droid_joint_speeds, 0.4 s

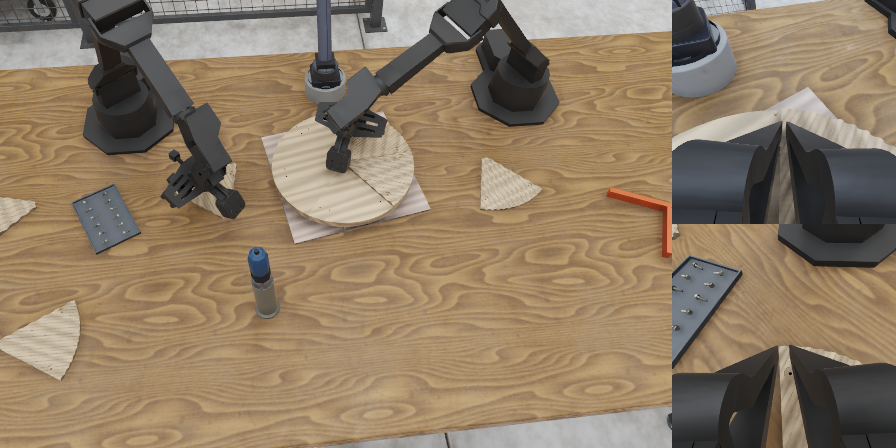R joints 37 20 111 -10 89 -12, 289 -343 799, -39 -52 -76, -80 61 0, 9. L joints 65 42 71 27 104 -142, 153 63 813, -63 32 -71, 44 90 2, 3. Camera 1031 -111 1744, -54 8 -84, 11 99 2

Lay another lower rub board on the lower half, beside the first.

[0.00, 0.00, 0.00, 0.00, 0.00, 0.00, 0.86, 0.00, 0.00, 0.00, 0.01, -0.01, -0.01, 0.72]
